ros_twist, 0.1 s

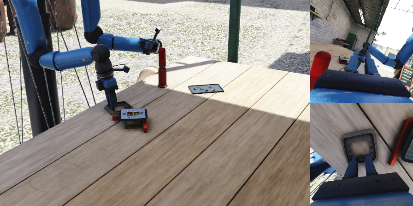R 465 -150 33, 9 14 -99, 86 -51 0, 24. L 416 161 203, 29 -91 31, -95 -23 21, 24. Base. Camera 1514 -1451 740, -50 77 -39, 84 53 -2

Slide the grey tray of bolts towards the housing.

right_twist: {linear: {x: -0.006, y: -0.011, z: 0.078}, angular: {x: 0.00, y: 0.00, z: 0.00}}
right_gripper: {position: 0.024}
left_twist: {linear: {x: 0.000, y: 0.000, z: 0.000}, angular: {x: 0.00, y: 0.00, z: 0.00}}
left_gripper: {position: 0.024}
cmd_vel: {linear: {x: 0.000, y: 0.000}, angular: {z: 0.00}}
